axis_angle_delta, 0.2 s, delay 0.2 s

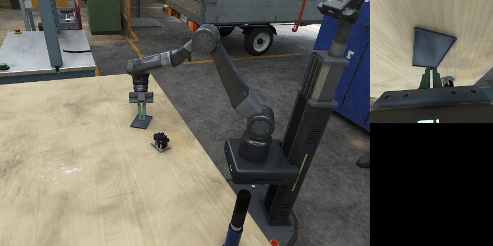R 593 -101 801, -7 57 -82, -99 -12 0, 6. Base. Camera 494 1000 1488, -8 -84 -54, -100 5 6

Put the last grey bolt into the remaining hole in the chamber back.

position: -4.6 5.0 2.5; rotation: -0.64 -0.21 0.74 29.3; gripper: 0.0
base: 0.0 0.0 0.0
